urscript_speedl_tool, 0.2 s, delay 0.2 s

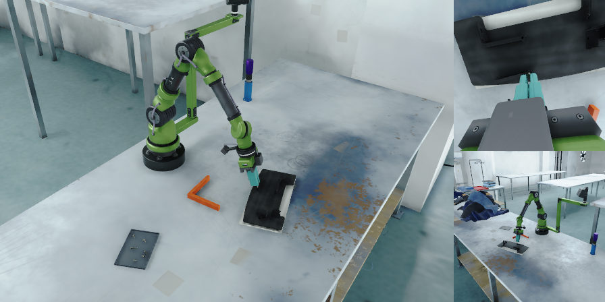R 127 951 1200, 27 96 -5, -28 2 -96, 6. Camera 1005, 2 56 83, 100 -3 0

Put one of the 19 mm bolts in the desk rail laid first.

speedl(in_tool([-0.002, 0.001, 0.010, 0.00, 0.00, 0.00]), a=5)
rq_move(255)
